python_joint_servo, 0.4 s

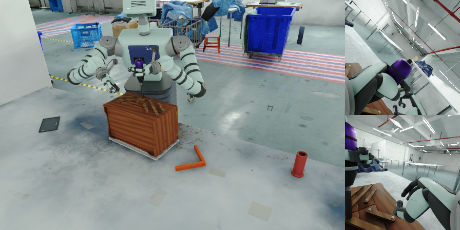R joints 68 40 -33 102 63 -67 88, 620 -15 257, 17 67 -72, 97 3 26, 5, tips 15 27 90, 15 52 91, 6 36 62. L joints 51 29 -14 117 46 -56 126, 585 38 352, 27 -96 6, -96 -26 6, 0, tips 11 -38 97, 17 -26 97, 5 -37 69. Torso joints 179. Base. Camera 1683 390 750, -86 -13 -49, -13 99 -4
right.servo_j([1.183, 0.690, -0.583, 1.781, 1.095, -1.174, 1.540])
right.gripper.move(0.005)
right.move_thumb(0.015, 0.027, 0.090)
right.move_index(0.015, 0.052, 0.091)
right.move_middle(0.006, 0.036, 0.062)
left.servo_j([0.888, 0.501, -0.247, 2.041, 0.808, -0.980, 2.195])
left.gripper.move(0.000)
left.move_thumb(0.011, -0.038, 0.097)
left.move_index(0.017, -0.026, 0.097)
left.move_middle(0.005, -0.037, 0.069)
torso.move(0.179)
base.move(0.000, 0.000, 0.000)

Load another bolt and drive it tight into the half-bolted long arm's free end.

right.servo_j([1.184, 0.689, -0.584, 1.779, 1.096, -1.173, 1.539])
left.servo_j([0.876, 0.495, -0.249, 2.038, 0.799, -0.965, 2.188])
left.move_thumb(0.025, -0.053, 0.090)
left.move_index(0.021, -0.008, 0.082)
left.move_middle(0.005, -0.036, 0.062)
